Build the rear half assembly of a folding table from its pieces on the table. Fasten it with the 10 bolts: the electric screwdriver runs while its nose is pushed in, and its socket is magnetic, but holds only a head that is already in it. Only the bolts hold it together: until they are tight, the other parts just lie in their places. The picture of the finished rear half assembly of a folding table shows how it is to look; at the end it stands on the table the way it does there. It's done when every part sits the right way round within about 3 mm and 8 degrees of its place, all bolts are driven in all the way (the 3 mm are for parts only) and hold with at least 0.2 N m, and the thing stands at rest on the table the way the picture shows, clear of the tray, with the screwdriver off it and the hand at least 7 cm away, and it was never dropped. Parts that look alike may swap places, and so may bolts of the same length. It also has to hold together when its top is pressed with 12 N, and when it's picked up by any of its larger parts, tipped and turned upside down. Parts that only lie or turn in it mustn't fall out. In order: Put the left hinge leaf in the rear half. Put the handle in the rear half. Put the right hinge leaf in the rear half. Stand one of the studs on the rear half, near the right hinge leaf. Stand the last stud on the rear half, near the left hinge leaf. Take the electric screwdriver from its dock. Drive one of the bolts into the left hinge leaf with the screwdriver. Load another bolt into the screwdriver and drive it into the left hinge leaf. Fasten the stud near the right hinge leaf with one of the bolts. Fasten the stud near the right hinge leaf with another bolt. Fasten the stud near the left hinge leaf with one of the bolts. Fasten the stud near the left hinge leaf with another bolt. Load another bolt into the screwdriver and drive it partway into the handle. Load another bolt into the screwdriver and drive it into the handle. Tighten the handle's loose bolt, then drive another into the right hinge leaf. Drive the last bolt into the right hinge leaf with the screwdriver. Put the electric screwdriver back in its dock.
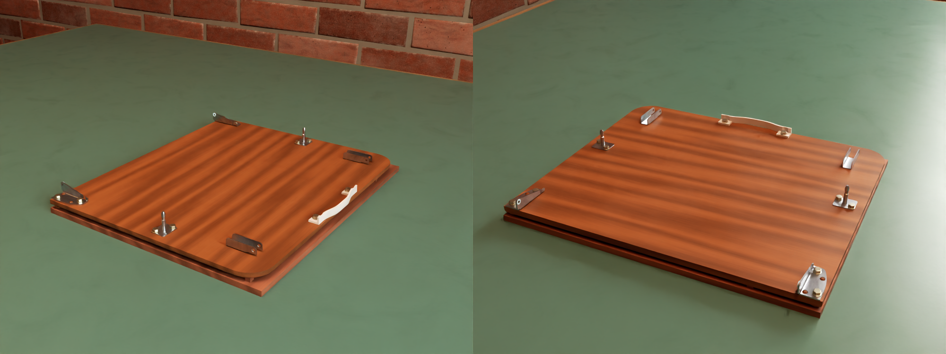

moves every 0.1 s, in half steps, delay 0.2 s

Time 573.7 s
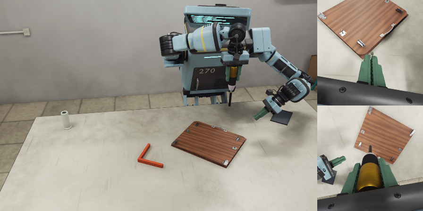C531 R576651552500600499400500495035e507617579 L608714567421561494499508600002e697701631

L404468456505494535500
L406468457505496535500
L414470460504496533500
L423470467503496531500
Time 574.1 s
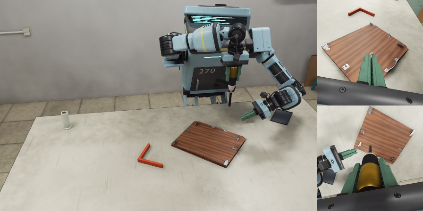C531 R576650552500600499400500494035e507617579 L588707557408538493494503600002e682709622

L443478479502496523500
L462486489501498515500
L481494496
L496498500501500502500
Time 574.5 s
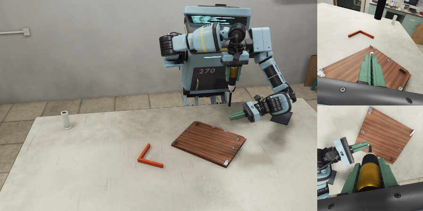C531 R576651552500600499400500494035e507617579 L576702553403524492492501600002e671714618

hold
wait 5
R500502500
R501512502
R500524500
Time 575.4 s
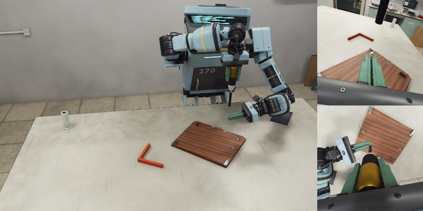C531 R576651552500600499400500494035e507617579 L576702553403524492492500600002e670714618

R497538499
R496542500
R497532499
R502520499
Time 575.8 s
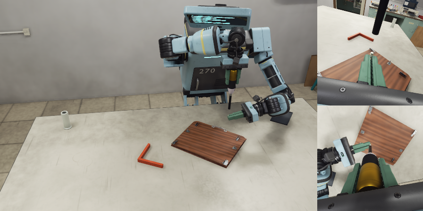C531 R576658552500600499400500494035e505621578 L576702553403524492492500600002e670714618

R503508501
hold
hold
hold
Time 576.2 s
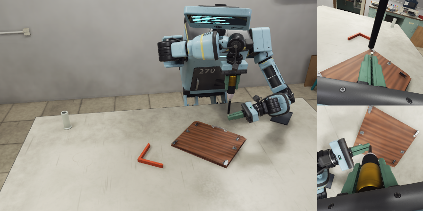C531 R576661552500600499400500494035e505623577 L576702553403524492492500600002e670714618

hold
hold
R500498500
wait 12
L499496498
L498492494
L496490495
L497490497
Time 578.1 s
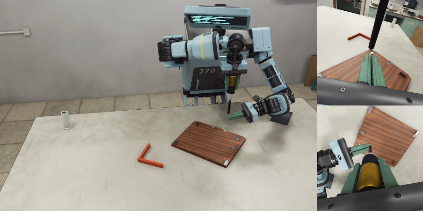C531 R576661552500600499400500494035e505623577 L576701553403524492492500600002e670714617

L499492498
L502494499
L502496499
L502494499
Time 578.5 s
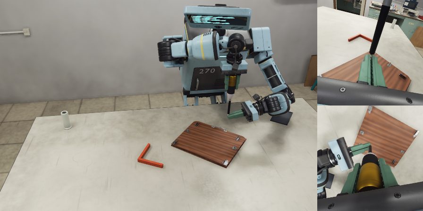C531 R576661552500600499400500494035e505623577 L576700552403524492492500600002e670713616

hold
R500498500 L500500500
L501500502
hold
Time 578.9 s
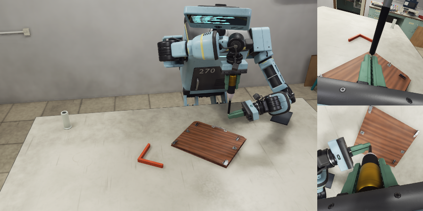C531 R576661552500600499400500494035e505622577 L576699552403524492492500600002e670713616

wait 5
L500498500
hold
L501496497
R500500500500498500500 L502496495
R500500500500472500500
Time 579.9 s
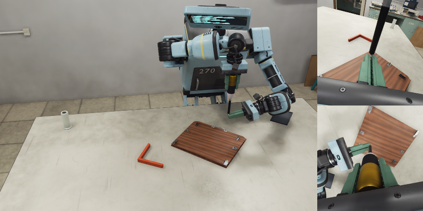C531 R576661552500600499400500494035e505622577 L576699552403524492492500600002e670713616

R501500502500438500500
R501500502500418500500 L500498500
R501500502503410501500e502512495
R501500502503408501500 L501498502
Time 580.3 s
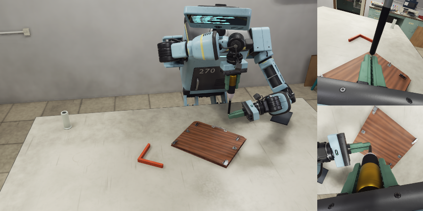C531 R576661552501600499407500464035e505625576 L576699551403524492492500600002e670712616

R499500503500410500500e499496503
R499504503502424499500e498492505 L500502500501500502500
R499498503501444502500
R501494502501478502500
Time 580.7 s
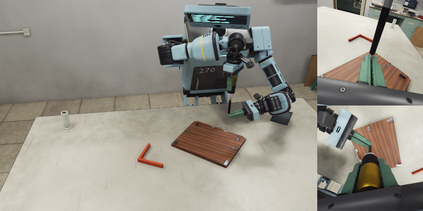C531 R576662552501600499449500414035e505625576 L576700552403524492492500600002e670714616

R500498500503512501500
R500498500502518499500
hold
hold
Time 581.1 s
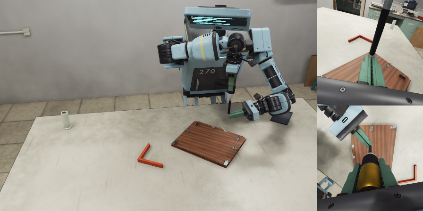C531 R576661552501600499457500410035e505625576 L576699552403523493492500600002e670713615

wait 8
L500502500500500500515
L500502500500500500509
hold
hold
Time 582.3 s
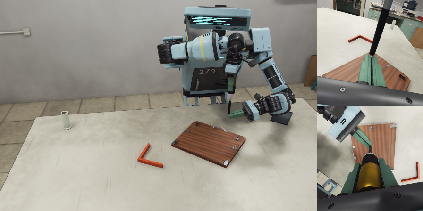C531 R576661552501600499457500410035e505625576 L576699552403523493492500600002e670713616

hold
hold
hold
hold
L503498501
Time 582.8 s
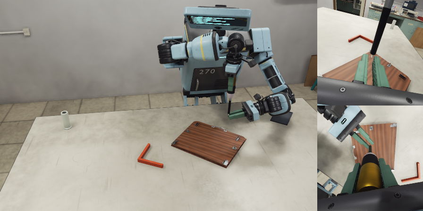C531 R576661552501600500457500410035e505625576 L576699552403523492492500600011e670714616

R499494492 L519498504
R497492482 L543498505499498498500
R496518461501502502500 L569498501499492498500
R495550442e509524490 L589500498500488500500
R492566430 L602500493500480500500
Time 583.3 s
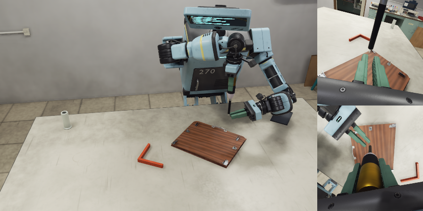C531 R576660549501600500457500410035e506626576 L583699552403524491491501600011e676713619

R491564426 L606500491500474500500
R489570427 L609506494502472499500
R490564424 L610502492500472500500
R492562424500500500500 L610504492500472500500e548492563
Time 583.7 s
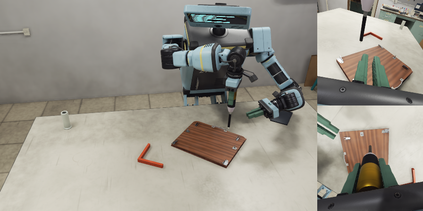C531 R574675534500600501456501410035e510634573 L605699551406524475474500597011e689709633

R495562425 L609504494500472500500
R495562436e549532498 L605502494500474500500
R495558453 L596502493498476501500
R494550472 L571506494499480503500
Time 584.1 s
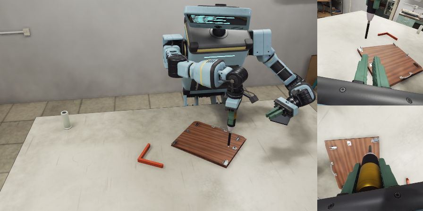C531 R572691516500600501456501410035e520642572 L632700549415524454452500588011e699707646

R496538489 L545504495500486500500
R499518496 L522502496500494500500
hold
R501496502
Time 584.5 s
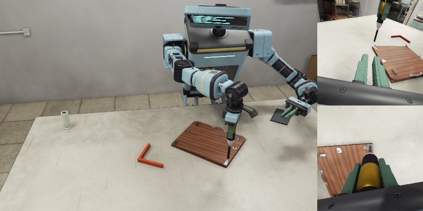C531 R571700512500600501456501410035e523647572 L643700548420524445443500582011e702705652

hold
hold
hold
hold
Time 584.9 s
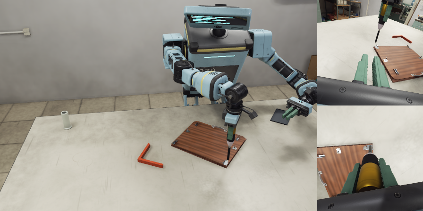C531 R571700512500600500456501410035e522647572 L643701548420523445443500582011e702705652

hold
hold
hold
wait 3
R500498500
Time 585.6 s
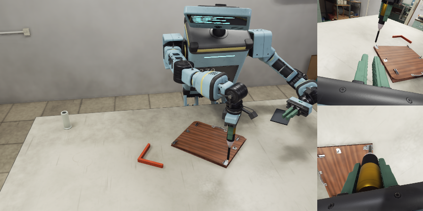C531 R571700512500600500456501410035e522647572 L643701548420523445443500583011e701705652

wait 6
R496502501
R491512504
R489520504
R493522503
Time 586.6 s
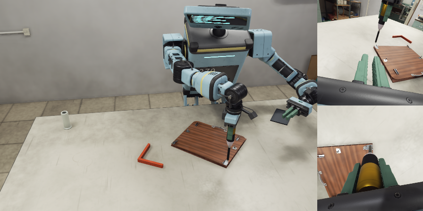C531 R570701513500600500456501410035e521648572 L643701548420523445443500583011e702705652

R498518501
hold
hold
hold
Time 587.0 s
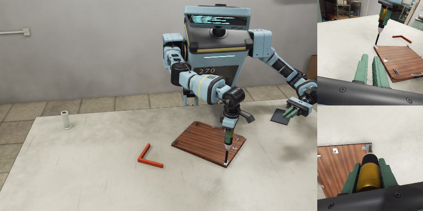C531 R570705513500600501456501410035e519650571 L643701548420523445443500583011e702705652

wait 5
R500500500
R500502500
R502504499
hold
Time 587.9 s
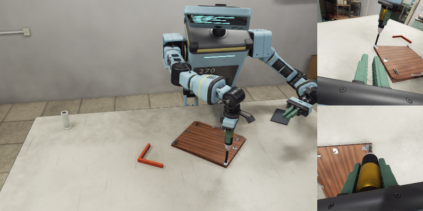C531 R570705513501600500456501410035e519650571 L643701548420523445443500583011e702705652

R500502500
hold
hold
hold
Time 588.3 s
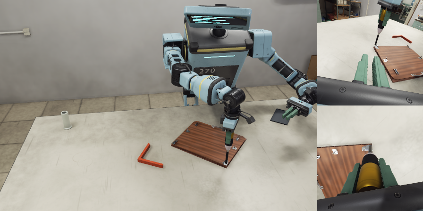C531 R570706513501600500456501410035e520651571 L643701548420523445443500583011e702705652

Re502514499
hold
hold
hold
hold
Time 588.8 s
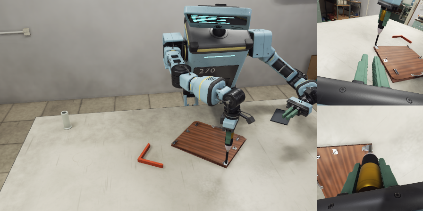C531 R570706513501600501456501410035e520652571 L643701548420523445443500583011e701705652

R500500500
R500502500
R500504500
R500504500
R500502500
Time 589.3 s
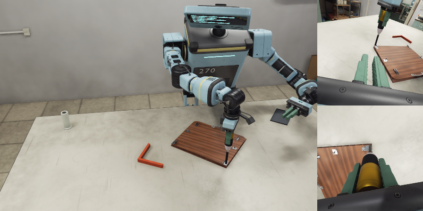C531 R570707513501600501456501410035e520653571 L643701548420523445443500583011e701705652

R500504500
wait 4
Re502528499
hold
hold
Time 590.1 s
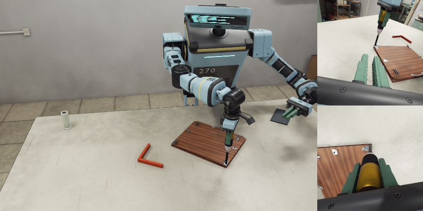C531 R570707513500600500456501410035e520655571 L643701548420523445443500583011e701705652

R500504500
R498508501
R498510501
R498512501
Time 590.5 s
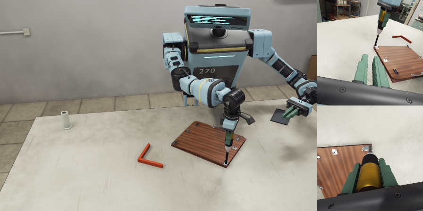C531 R570707513501600500456500410035e520657571 L643701548420523445443500583011e702705652

hold
R500510500
hold
R500510500
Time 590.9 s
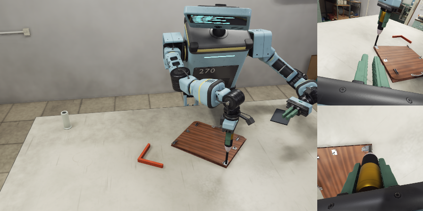C531 R570708513501600500456500410035e520657571 L643701548420523445443500583011e702705652

hold
hold
hold
R497508499
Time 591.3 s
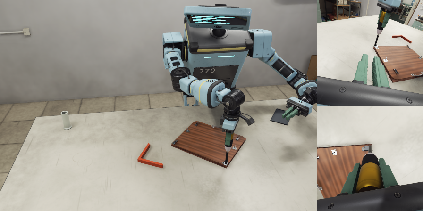C531 R570708513501600500456500410035e520657571 L643701548420523445443500583011e702705652

hold
hold
R500510500
hold
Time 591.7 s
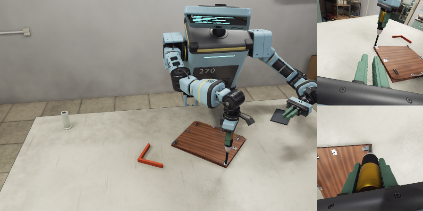C531 R570708513501600500456501410035e520657571 L643701548420523445443500583011e702705652

hold
hold
hold
hold
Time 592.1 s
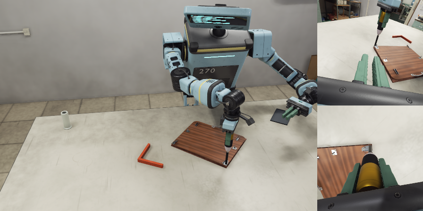C531 R570708513501600500456500410035e520657571 L643701548420523445443500583011e702705652

R500510500
hold
hold
R500510500
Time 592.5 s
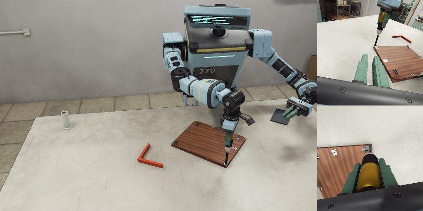C531 R570708513501600500456500410035e520657571 L643701548420523445443500583011e702705652

R499510498
hold
hold
R500510500
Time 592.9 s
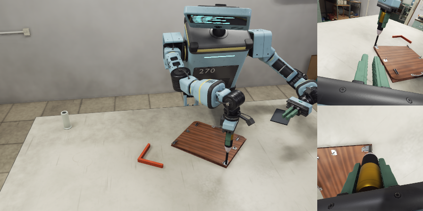C531 R570708513501600501456501410035e520657571 L643701548420523445443500583011e702705652

hold
R499510498
hold
hold
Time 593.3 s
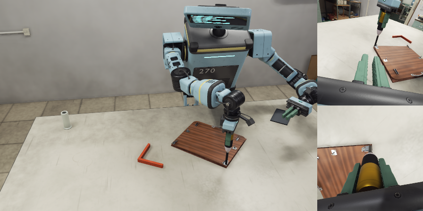C531 R570708513501600500456501410035e520657571 L643701548420523445443500583011e702705652

R500510500
hold
hold
hold
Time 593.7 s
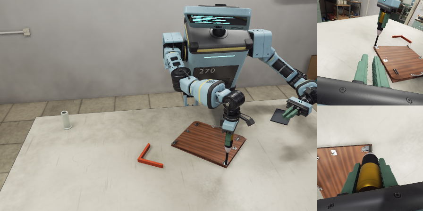C531 R570708513501600500456501410035e520657571 L643701548420523445443500583011e702705652

hold
hold
hold
hold
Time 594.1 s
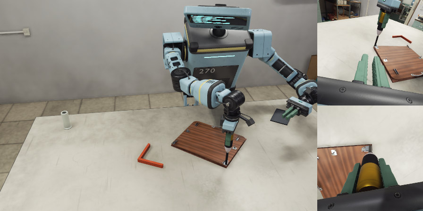C531 R570708513500600500457501410035e520657571 L643701548420523445443500583011e702705652

hold
hold
hold
R499506498
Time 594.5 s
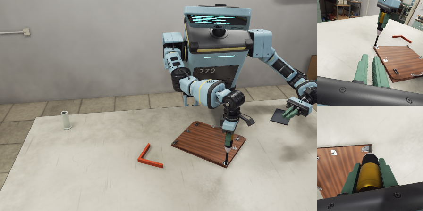C531 R570708513501600500456501410035e520657571 L643701548420523445443500583011e702705652

R499500498500496500500
R500496500500490500500
R500496500500486500500
R500494500500490500500
R500494500500504500500
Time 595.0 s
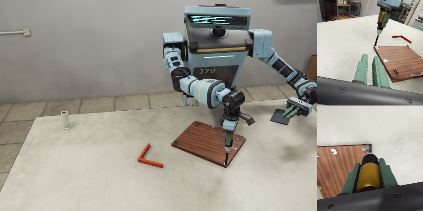C531 R570708513501600501462501408035e520657571 L643701548420523445443500583011e702705652

R500492500
R500492500500498500500
R500492500500492500500 L501500502
R500494500498502501500
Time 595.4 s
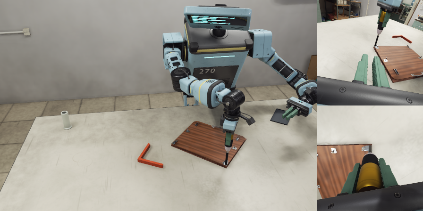C531 R570707513501600501461501408035e520657571 L643701547420523445443500583011e702705652

R500496500498510501500
R498494501500504500500
R498494501
R500494500500498500500
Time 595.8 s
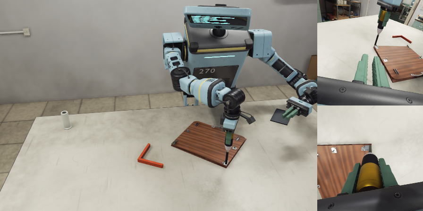C531 R570706513500600500460500408035e520656571 L643701548420523445443500583011e702705652

hold
hold
hold
hold
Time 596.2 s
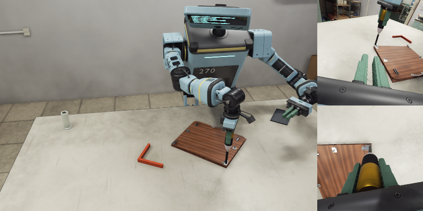C531 R570706513500600500461500408035e520656571 L643701548420523445443500583011e702705652

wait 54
R498484501
R494466502
R481448505500510500500
R461442511500522500500e456470498
R435450514500534500500
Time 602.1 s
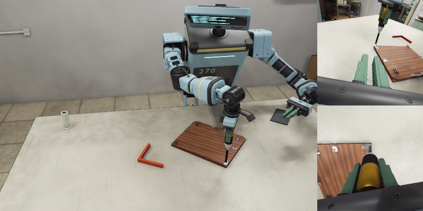C531 R568699513500600500458500409035e518653571 L644701548420523445443500583011e702705652

R411466519502546499500
R402480523502552499500
R402476523500552500500e401496515
R403476522501554502500
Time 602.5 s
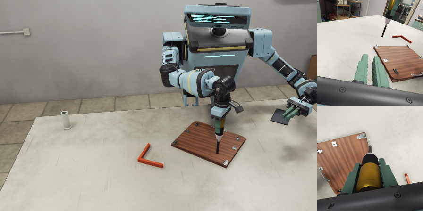C531 R553692516501600500435500424035e499651572 L643701548420523445444500583011e701705652

R404478524503554501500
R402478523500554500500
R395482523500552500500e416496537
R395482523500552500500e420488542
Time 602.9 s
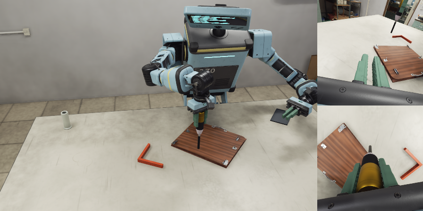C531 R532687521500600500410500456035e479651578 L644701548420523445443500582011e702705652

R397480522500552500500e425478544
R400482525502552499500
R402486529502552499500
R403482526500554500500e440494551
